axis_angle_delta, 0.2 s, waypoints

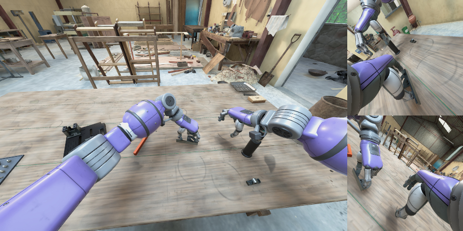R 520 -274 144, 26 5 -97, 93 25 26, 70, tips 15 4 125, 24 89 125, 6 89 126, -10 40 66. L 526 -110 60, -2 -4 -100, 28 96 -5, 40, tips 15 -9 125, 15 -85 125, 7 -45 63, -10 -43 56. Base. Head -5 41. Camera 184 -7 515, 75 -7 -65, -9 -100 0

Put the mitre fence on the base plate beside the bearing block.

right position: 0.0 0.0 0.0; rotation: 0.11 0.02 -0.99 0.6; gripper: 7.0; thumb: 0.0 0.0 0.0; index: -0.1 0.0 0.0; middle: 0.0 0.0 0.0; ring: 0.0 0.0 -0.1
left position: 0.0 0.0 0.0; rotation: 1.00 -0.09 0.00 0.5; gripper: 2.5; thumb: 0.2 -2.5 -0.3; index: 0.2 2.4 -0.3; middle: 0.0 0.1 0.2; ring: 0.0 0.0 0.0
base: 0.8 2.0 -0.1
